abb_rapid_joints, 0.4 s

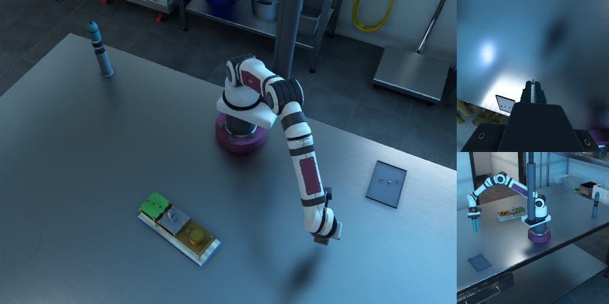R joints -45 53 77 5 74 3, 257 385 67, -38 16 -91, 8 -98 -20, 6. Camera 804 348 1128, -52 -25 -82, -44 90 0
MoveAbsJ [-44.7,53.3,76.7,5.1,73.6,3.0], vmax, fine, tool0;
g_MoveTo 6.1;

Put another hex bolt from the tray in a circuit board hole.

MoveAbsJ [-29.1,55.6,73.7,7.5,83.4,-0.3], vmax, fine, tool0;
g_MoveTo 0.2;
